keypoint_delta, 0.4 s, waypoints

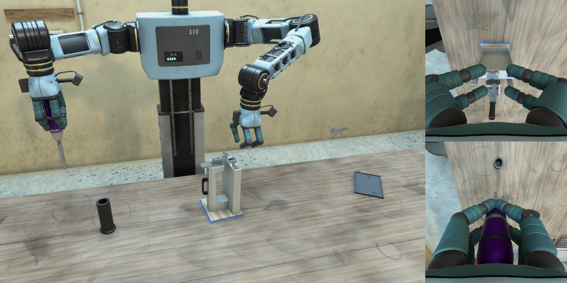R -409 347 766, 2 100 0, 22 -1 -98, 0, tips 20 -7 130, 19 5 131, -19 9 129, -19 -9 129. L 100 481 888, -7 100 0, 32 2 -95, 25, tips 19 20 109, 19 -20 109, -19 -20 109, -19 20 109. Base. Camera 709, 0 46 89, 100 0 0

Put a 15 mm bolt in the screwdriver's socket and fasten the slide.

R499499500501501500501501500t499508496i500485492m500489495r500512495 L499500500499501503502501495t500499500i500500500m500501500r500500500 B501614500
